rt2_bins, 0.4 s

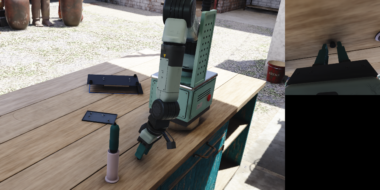R -54 381 793, 34 0 -94, 0 100 0, 29. Camera -594 1245 1478, 50 -77 -40, -82 -57 8

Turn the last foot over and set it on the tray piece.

0 128 128 119 128 128 128 176
